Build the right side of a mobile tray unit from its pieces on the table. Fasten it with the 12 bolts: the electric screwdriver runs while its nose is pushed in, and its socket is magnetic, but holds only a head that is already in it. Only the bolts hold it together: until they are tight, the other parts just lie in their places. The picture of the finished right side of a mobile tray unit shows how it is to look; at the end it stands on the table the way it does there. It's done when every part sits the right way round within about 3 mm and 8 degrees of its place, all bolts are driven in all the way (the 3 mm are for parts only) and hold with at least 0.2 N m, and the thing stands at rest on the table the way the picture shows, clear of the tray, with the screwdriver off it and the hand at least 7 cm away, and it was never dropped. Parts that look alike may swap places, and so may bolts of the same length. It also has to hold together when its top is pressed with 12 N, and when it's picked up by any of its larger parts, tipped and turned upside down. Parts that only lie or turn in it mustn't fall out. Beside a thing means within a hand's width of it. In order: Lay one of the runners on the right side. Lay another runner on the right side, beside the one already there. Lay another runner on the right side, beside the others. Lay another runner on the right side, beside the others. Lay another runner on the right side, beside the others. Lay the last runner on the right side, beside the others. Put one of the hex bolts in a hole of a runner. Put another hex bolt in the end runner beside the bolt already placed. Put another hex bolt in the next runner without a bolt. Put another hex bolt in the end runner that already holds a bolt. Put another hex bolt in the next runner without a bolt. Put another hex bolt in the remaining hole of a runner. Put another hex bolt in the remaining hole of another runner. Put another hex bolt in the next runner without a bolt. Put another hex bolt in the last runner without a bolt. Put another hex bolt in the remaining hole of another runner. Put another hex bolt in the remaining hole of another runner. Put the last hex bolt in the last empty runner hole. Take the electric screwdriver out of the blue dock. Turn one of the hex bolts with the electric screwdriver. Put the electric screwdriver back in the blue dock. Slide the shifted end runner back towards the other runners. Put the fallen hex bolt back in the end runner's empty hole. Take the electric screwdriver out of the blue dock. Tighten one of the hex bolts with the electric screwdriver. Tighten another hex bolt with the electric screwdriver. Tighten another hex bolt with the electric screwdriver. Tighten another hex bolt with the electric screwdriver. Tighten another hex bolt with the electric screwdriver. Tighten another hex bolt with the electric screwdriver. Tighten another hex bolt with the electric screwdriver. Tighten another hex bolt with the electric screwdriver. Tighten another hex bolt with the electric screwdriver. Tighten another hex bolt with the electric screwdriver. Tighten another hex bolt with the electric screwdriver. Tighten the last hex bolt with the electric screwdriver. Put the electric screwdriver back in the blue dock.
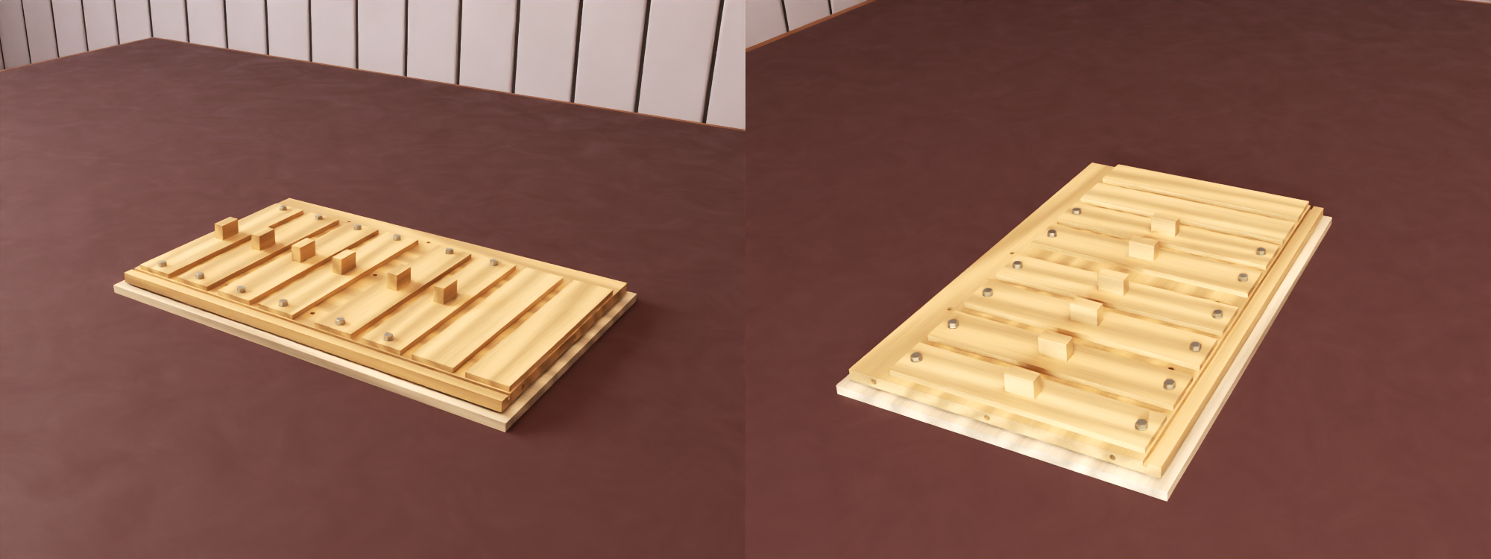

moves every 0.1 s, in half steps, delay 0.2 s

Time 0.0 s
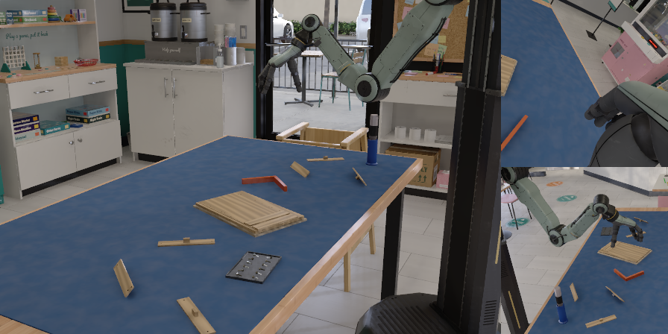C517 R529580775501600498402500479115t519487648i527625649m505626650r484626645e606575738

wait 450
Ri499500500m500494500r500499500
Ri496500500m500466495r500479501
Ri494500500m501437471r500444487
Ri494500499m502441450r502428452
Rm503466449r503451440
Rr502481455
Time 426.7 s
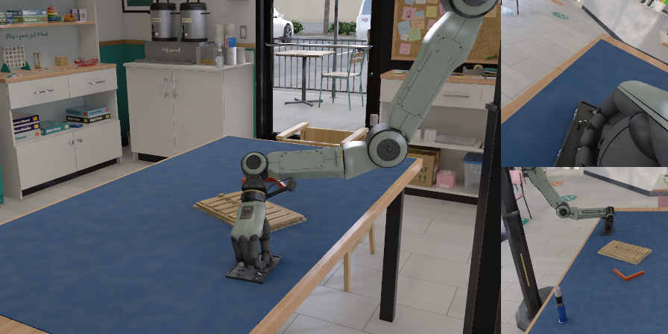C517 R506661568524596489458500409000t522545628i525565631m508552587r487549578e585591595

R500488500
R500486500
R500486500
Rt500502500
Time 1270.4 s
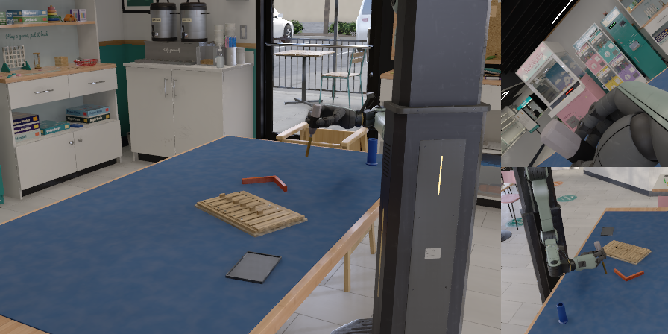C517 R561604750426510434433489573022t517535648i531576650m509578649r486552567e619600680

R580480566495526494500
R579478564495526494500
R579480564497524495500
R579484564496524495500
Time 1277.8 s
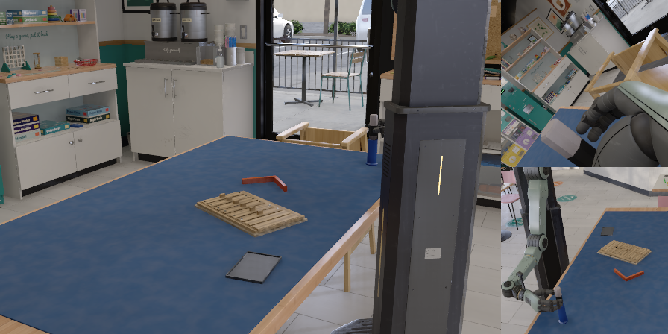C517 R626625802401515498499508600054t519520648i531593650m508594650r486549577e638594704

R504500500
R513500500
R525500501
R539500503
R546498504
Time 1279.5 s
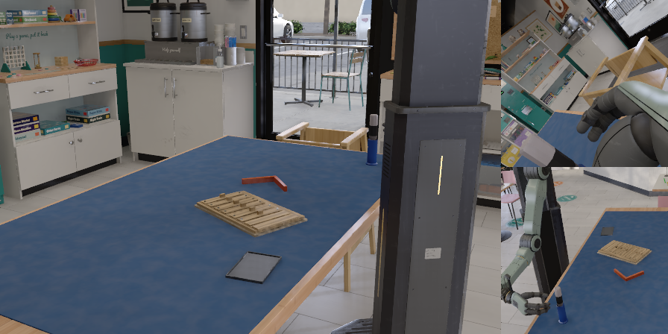C517 R641625803401515498499508600056t519519648i531593650m508594650r487548579e648589710

hold
hold
hold
hold
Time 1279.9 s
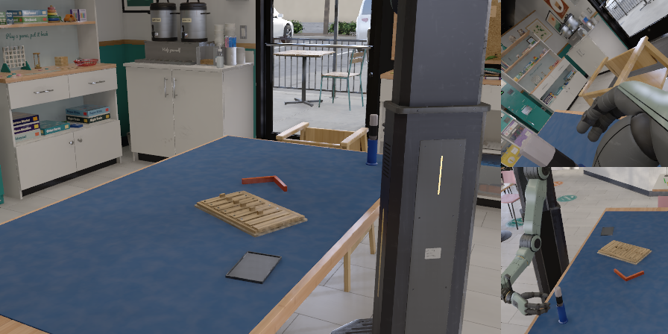C517 R641625803401515498499508600056t519519648i531593650m508594650r487548579e648589710

done
